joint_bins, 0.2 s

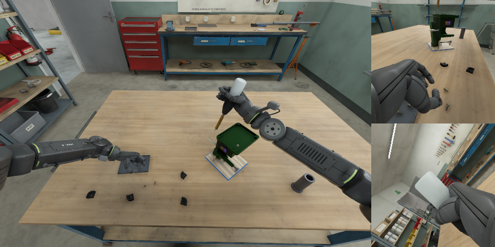R joints 44 55 -52 110 113 8 50, 578 -121 402, 22 94 24, 97 -23 1, 0, tips 15 44 98, 17 47 105, 4 36 100, -10 39 102, -23 53 92. L joints 78 51 -122 76 -14 50 118, 452 203 83, -51 -43 -74, -64 77 -1, 6, tips 14 -26 90, 15 -52 92, 6 -36 62, -9 -34 55, -18 -33 50. Torso joints 758. Base. Camera 137 1 672, 72 0 -69, 0 -100 0

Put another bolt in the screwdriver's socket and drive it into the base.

142 136 121 112 129 116 122 0 128 129 127 128 128 128 128 128 128 128 128 128 128 129 128 131 118 128 117 117 142 115 18 128 128 128 128 128 128 128 128 128 128 128 128 128 128 128 128 128 128 128
